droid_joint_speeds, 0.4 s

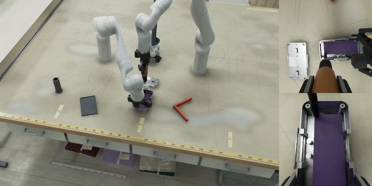R joints 26 60 -13 66 -4 71 -40, 469 15 31, -37 5 -93, 13 99 1, 79. L joints 57 22 14 97 -6 62 -120, 358 13 216, 0 0 -100, 98 -19 0, 36. Camera 1592 259 1328, -68 -15 -72, -21 98 -1

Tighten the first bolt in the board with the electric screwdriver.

[0.00, 0.00, 0.00, 0.00, 0.00, 0.00, 0.00, 0.18, 0.01, -0.01, 0.00, 0.01, 0.00, 0.00, -0.01, 0.99]
